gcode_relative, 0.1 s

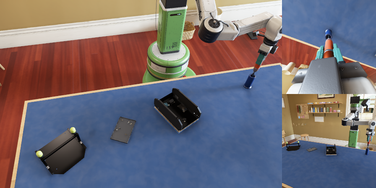R 707 266 973, 0 1 -100, 58 -82 0, 30. Base. Camera 1539 -594 1819, -64 13 -75, 20 98 0

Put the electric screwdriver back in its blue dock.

G91 G1 X-0.5 Y0.4 Z-8.7 A0.0 B0.0 C0.0 S0.0
